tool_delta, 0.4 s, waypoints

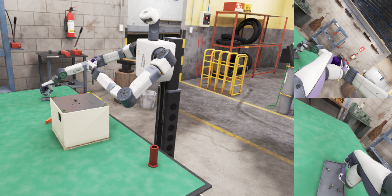R -773 633 1772, -10 98 -16, -99 -12 -11, 0, tips 18 39 106, 19 52 108, 7 43 68, -10 41 61, -21 40 55. L -360 333 1750, 23 -9 97, 97 13 -22, 0, tips 35 -63 103, 20 -36 69, 5 -36 69, -9 -32 65, -22 -30 63. Base. Camera 655, 2 32 95, 100 -5 0

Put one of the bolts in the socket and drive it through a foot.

R529483461496522491500t501503499i500499500m500500500r500500500l500500500 L540485444500500500500t498498499i502491491m500490488r499490485l500489482 B500500500
